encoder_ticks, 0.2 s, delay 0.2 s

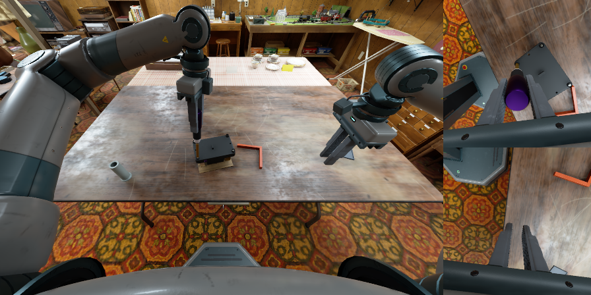R joints 79 67 -59 136 -77 108 -19, 403 -333 1009, -1 1 -100, 100 -1 -1, 19. L joints 95 24 -76 108 -76 109 -18, 510 82 1049, -8 10 -99, 96 -26 -10, 34. Torso joints 663. Base. Head 0 50. Camera 131 -2 1384, 64 0 -77, 0 -100 0
2951,2810,1381,3601,1173,3271,1829,19,3129,2316,1186,3277,1183,3293,1848,34,663,0,0,2048,2047,2616

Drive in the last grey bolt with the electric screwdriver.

2952,2810,1381,3600,1174,3272,1829,19,3121,2347,1199,3330,1163,3265,1862,1,663,0,0,2048,2047,2617
